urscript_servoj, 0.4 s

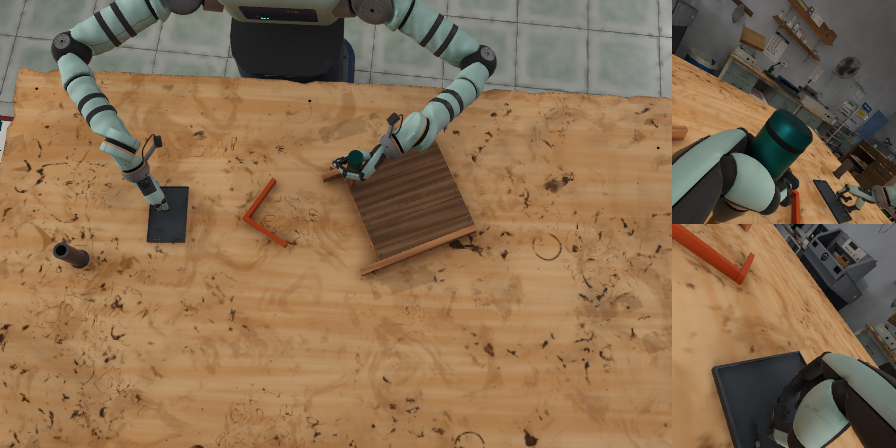R joints 67 77 -41 102 96 -65 29, 624 -277 14, 0 1 -100, 87 49 1, 0, tips 15 33 90, 16 44 91, 5 36 58. L joints 43 72 -10 116 -76 38 -134, 557 160 174, -12 -98 -15, -99 10 11, 0, tips 10 -43 99, 16 -40 103, 4 -31 96. Torso joints 81. Base. Camera 1035 175 1466, -25 -1 -97, -5 100 1
servoj([1.1683, 1.3508, -0.7215, 1.7767, 1.6668, -1.1384, 0.5027]) # right
rq_move(255) # right
set_thumb([0.015, 0.033, 0.090]) # right
set_index([0.016, 0.044, 0.091]) # right
set_middle([0.005, 0.036, 0.058]) # right
servoj([0.7441, 1.2596, -0.1678, 2.0211, -1.3242, 0.6563, -2.3347]) # left
rq_move(255) # left
set_thumb([0.010, -0.043, 0.099]) # left
set_index([0.016, -0.040, 0.103]) # left
set_middle([0.004, -0.031, 0.096]) # left
set_torso([0.081])
set_base([0.000, 0.000, 0.0000])

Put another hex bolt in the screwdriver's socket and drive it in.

servoj([1.1749, 1.2949, -0.6786, 1.6426, 1.9407, -1.2056, 0.0427]) # right
set_index([0.016, 0.043, 0.091]) # right
servoj([0.7361, 1.2460, -0.1686, 2.0178, -1.3195, 0.6532, -2.3413]) # left
set_thumb([0.005, -0.058, 0.091]) # left
set_index([0.017, -0.031, 0.098]) # left
set_middle([0.005, -0.034, 0.099]) # left
